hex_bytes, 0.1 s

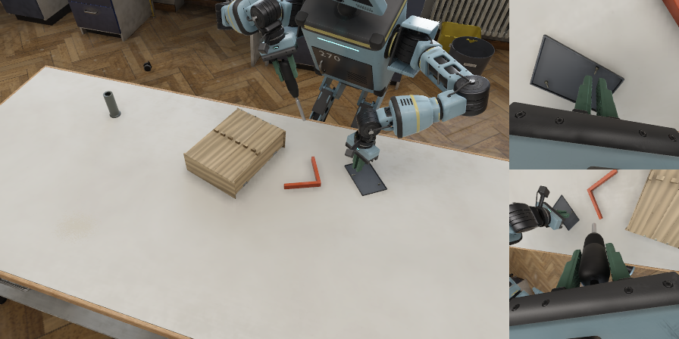R 94 760 1069, 35 91 -24, -91 38 13, 36. L 346 1058 933, 0 100 -1, -55 1 84, 9. Base. Camera 1107, -1 75 66, 100 2 0

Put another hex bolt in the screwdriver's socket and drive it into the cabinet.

800800800800800800FFF800800800801802879E9E800800800
